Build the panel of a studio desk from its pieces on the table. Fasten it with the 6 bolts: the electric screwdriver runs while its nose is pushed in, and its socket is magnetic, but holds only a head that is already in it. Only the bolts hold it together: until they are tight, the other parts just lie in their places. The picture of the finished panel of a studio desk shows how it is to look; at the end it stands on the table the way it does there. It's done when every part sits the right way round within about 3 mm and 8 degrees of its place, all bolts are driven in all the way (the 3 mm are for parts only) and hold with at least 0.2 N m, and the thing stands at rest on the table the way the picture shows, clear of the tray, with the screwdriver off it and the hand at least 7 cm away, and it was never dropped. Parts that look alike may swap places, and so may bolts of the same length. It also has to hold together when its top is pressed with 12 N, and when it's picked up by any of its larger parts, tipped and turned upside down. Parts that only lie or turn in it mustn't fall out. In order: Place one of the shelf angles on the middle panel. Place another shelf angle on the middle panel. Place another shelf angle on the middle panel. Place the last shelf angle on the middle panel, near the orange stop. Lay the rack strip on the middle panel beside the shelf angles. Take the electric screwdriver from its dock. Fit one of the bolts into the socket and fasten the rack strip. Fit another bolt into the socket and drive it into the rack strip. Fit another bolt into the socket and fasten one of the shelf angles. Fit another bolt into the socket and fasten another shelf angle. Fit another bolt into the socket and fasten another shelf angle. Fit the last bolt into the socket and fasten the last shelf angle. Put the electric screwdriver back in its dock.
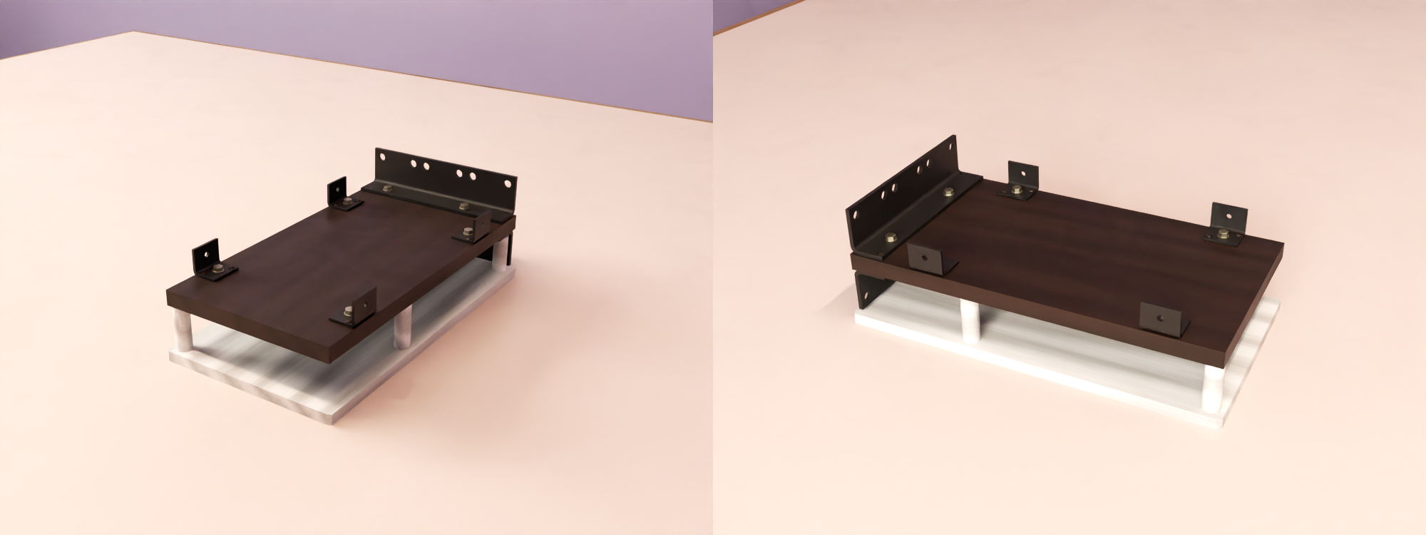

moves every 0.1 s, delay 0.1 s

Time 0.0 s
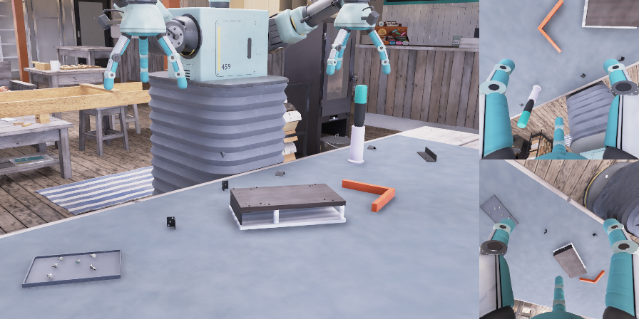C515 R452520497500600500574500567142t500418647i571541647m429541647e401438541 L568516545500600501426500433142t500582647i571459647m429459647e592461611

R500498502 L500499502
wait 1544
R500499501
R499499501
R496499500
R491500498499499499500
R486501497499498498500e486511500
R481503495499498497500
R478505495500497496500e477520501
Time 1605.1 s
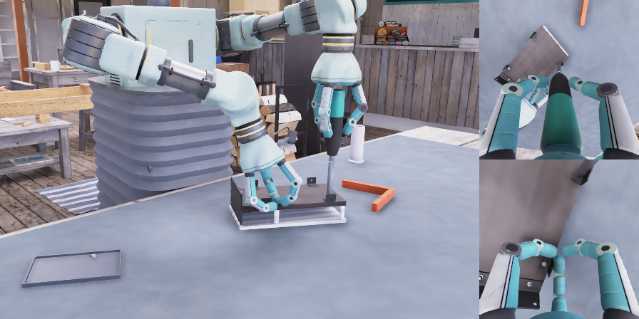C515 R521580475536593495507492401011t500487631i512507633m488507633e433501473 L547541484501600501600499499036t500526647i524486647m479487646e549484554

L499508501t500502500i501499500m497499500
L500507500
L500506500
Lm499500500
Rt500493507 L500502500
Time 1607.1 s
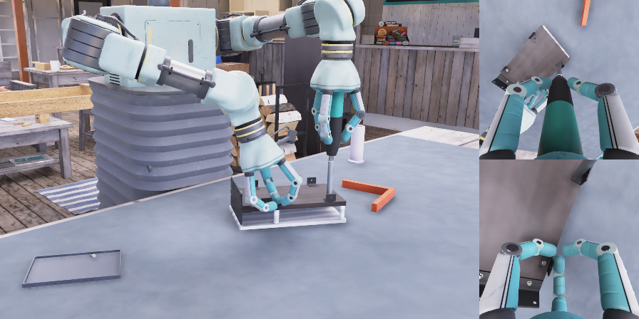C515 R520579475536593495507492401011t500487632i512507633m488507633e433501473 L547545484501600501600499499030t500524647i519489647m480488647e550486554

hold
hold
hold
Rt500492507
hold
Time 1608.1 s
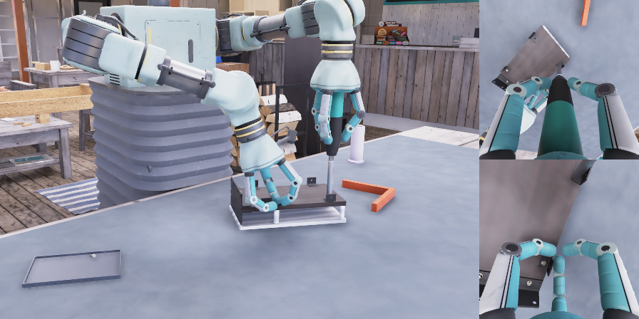C515 R520579475536593495507492401011t500486632i512507633m488507633e433501473 L547545484501600501600499499030t500524647i519489647m480489647e550486554

hold
hold
hold
hold
hold
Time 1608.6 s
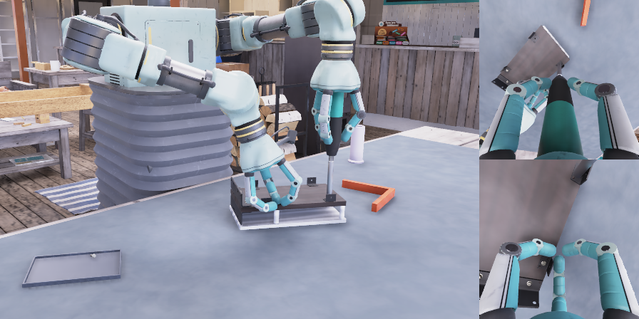C515 R521580475536593495507492401011t500486632i512507633m488507633e433501473 L547545484501600501600499499030t500524647i519489647m479489647e550486554

hold
hold
hold
Lm504503499
hold
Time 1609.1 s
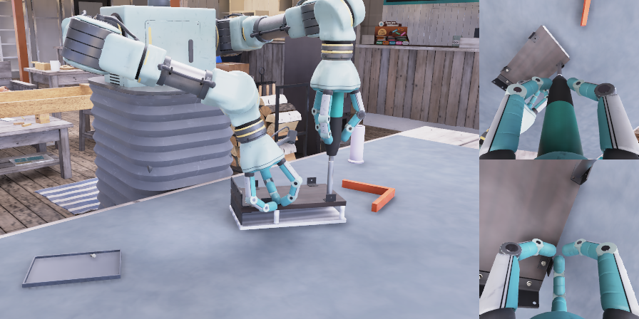C515 R521580475536593495507492401011t500486632i512507633m488507633e433501473 L547545484501600501600499499029t500523646i518489646m480489646e550486554

hold
hold
Lm503503498
Rt500494506
hold
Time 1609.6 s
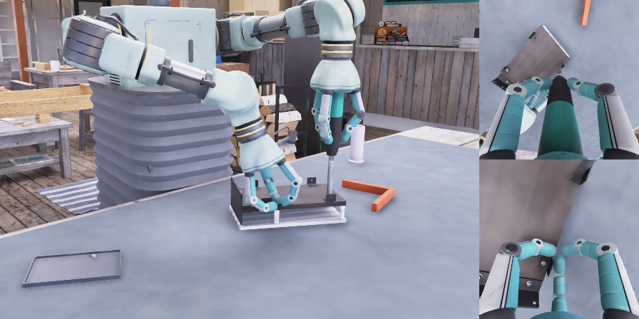C515 R521580475536593495507492401011t500486632i512507633m488507633e433501473 L547545484501600501600499499028t500523646i518490646m480489647e550486554

hold
hold
hold
hold
hold
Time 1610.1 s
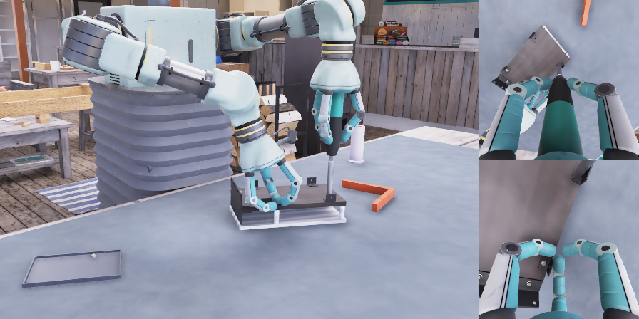C515 R521580475536593495507492401011t500486632i512507633m488507633e433501473 L547545484501600501600499499028t500523646i518490646m480490646e550486554

hold
hold
Li497502499m504501499
hold
hold
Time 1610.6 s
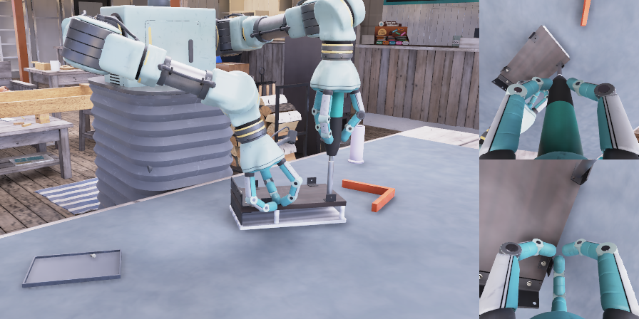C515 R521580475536593495507492401011t500486632i512507633m488507633e433501473 L547545484501600501600499499027t500522646i518490646m481490646e550486554

hold
hold
Rt500495506
hold
hold
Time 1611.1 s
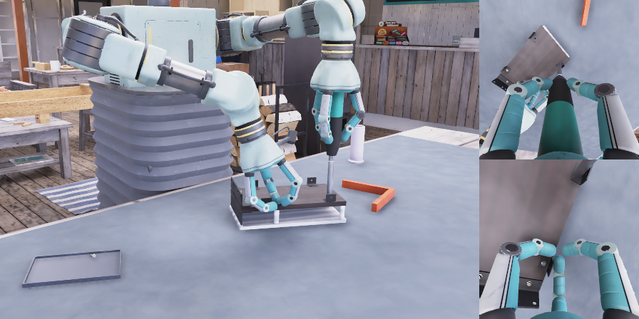C515 R521580475536593495507492401011t500486632i512507633m488507633e433501473 L547545484501600501600499499027t500522646i518490646m481490646e550486554

hold
hold
hold
Lt500498499i497501499
hold
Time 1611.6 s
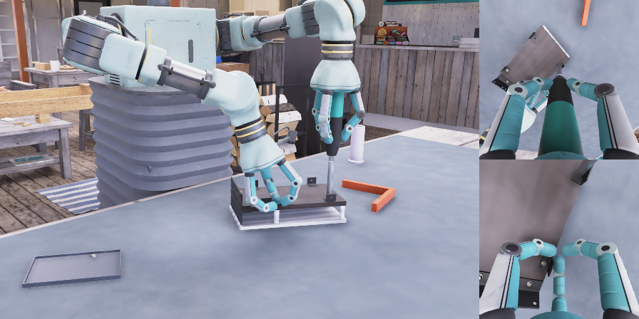C515 R521580475536593495507492401011t500486632i512507633m488507633e433501473 L547545484501600501600499499025t500522646i517490646m482490646e550486554

Rt500494507
hold
hold
hold
hold
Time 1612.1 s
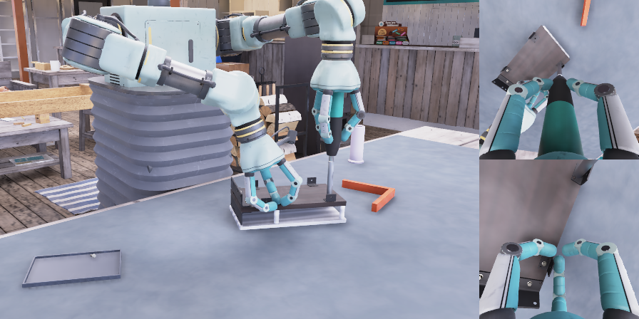C515 R521580475536593495507492401011t500487632i512507633m488507633e433501473 L547545484501600501600499499025t500522646i517490646m482490646e550486554

Rt500493506 Lm503502499
hold
hold
hold
Lt500498500i498502499
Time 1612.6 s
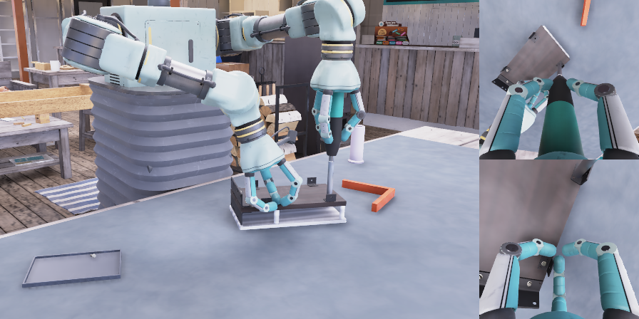C515 R521580475536593495507492401011t500486632i512507633m488507633e433501473 L547545484501600501600499499025t500521646i516490646m482490646e550486554

hold
hold
hold
hold
Li498501499
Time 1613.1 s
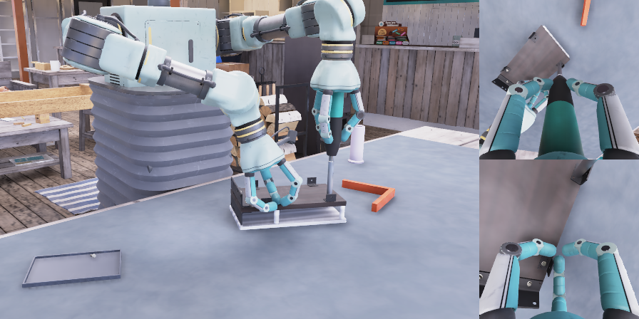C515 R521580475537593495507492401011t500486632i512507633m488507633e433501473 L547545484501600500600499499025t500521646i517491646m482490646e550486554

hold
hold
hold
hold
hold
